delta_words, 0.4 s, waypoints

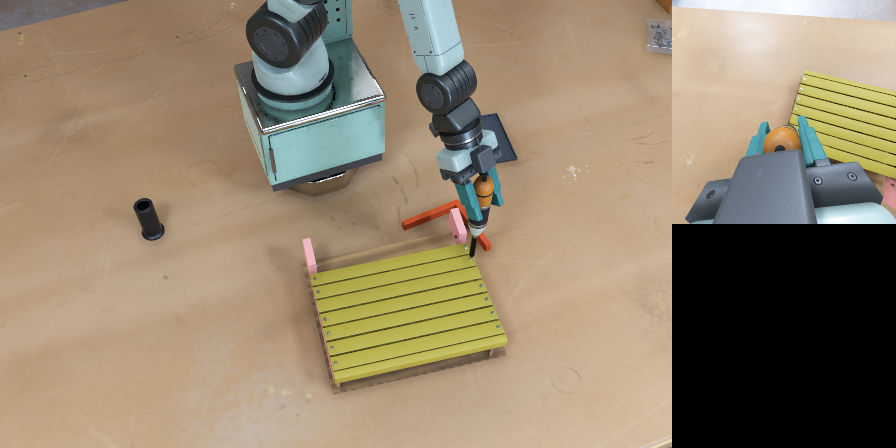R 206 986 808, 31 86 -40, -79 0 -61, 39. Camera 1219, -4 78 62, 100 5 0

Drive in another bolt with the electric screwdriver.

R left 1 down 10 close 10
